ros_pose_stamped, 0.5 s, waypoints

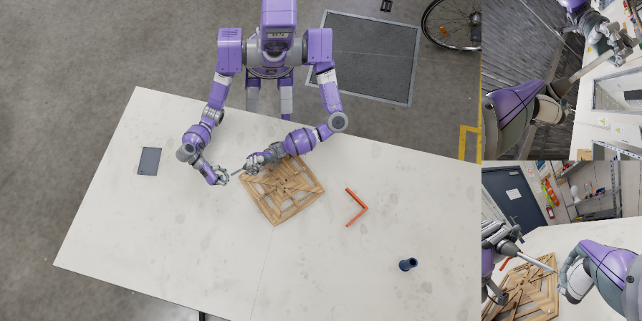R 560 -200 114, -14 81 -57, 99 17 0, 0, tips 17 42 105, 19 53 107, 6 45 65, -10 43 58. L 605 -93 237, 96 -13 24, 26 73 -64, 0, tips 35 -64 102, 20 -39 67, 5 -38 66, -10 -35 60. Base. Camera 1170 -88 1689, -40 -4 -92, -1 100 -3
right_pose: {position: {x: 0.5601, y: -0.1998, z: 0.1137}, orientation: {x: -0.572, y: -0.678, z: -0.297, w: 0.353}}
right_gripper: {position: 0.0000}
right_thumb: {thumb_x: 0.0174, thumb_y: 0.0421, thumb_z: 0.1048}
right_index: {index_x: 0.0192, index_y: 0.0527, index_z: 0.1071}
right_middle: {middle_x: 0.0064, middle_y: 0.0446, middle_z: 0.0649}
right_ring: {ring_x: -0.0097, ring_y: 0.0428, ring_z: 0.0575}
left_pose: {position: {x: 0.6048, y: -0.0931, z: 0.2373}, orientation: {x: -0.178, y: 0.590, z: -0.325, w: 0.717}}
left_gripper: {position: 0.0000}
left_thumb: {thumb_x: 0.0349, thumb_y: -0.0644, thumb_z: 0.1021}
left_index: {index_x: 0.0199, index_y: -0.0385, index_z: 0.0666}
left_middle: {middle_x: 0.0055, middle_y: -0.0377, middle_z: 0.0664}
left_ring: {ring_x: -0.0097, ring_y: -0.0352, ring_z: 0.0603}
base: {forward: 0.0000, left: 0.0000, turn_left: 0.000}

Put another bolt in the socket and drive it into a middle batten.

right_pose: {position: {x: 0.5599, y: -0.2019, z: 0.1101}, orientation: {x: -0.572, y: -0.678, z: -0.297, w: 0.353}}
right_gripper: {position: 0.0001}
right_thumb: {thumb_x: 0.0176, thumb_y: 0.0369, thumb_z: 0.1068}
right_index: {index_x: 0.0185, index_y: 0.0570, index_z: 0.1082}
right_middle: {middle_x: 0.0064, middle_y: 0.0436, middle_z: 0.0722}
right_ring: {ring_x: -0.0097, ring_y: 0.0401, ring_z: 0.0657}
left_pose: {position: {x: 0.6178, y: -0.0546, z: 0.2394}, orientation: {x: -0.164, y: 0.612, z: -0.271, w: 0.725}}
left_thumb: {thumb_x: 0.0340, thumb_y: -0.0643, thumb_z: 0.1023}
left_index: {index_x: 0.0211, index_y: -0.0465, index_z: 0.0575}
left_middle: {middle_x: 0.0053, middle_y: -0.0455, middle_z: 0.0600}
left_ring: {ring_x: -0.0104, ring_y: -0.0429, ring_z: 0.0542}
base: {forward: 0.0001, left: 0.0001, turn_left: 0.000}
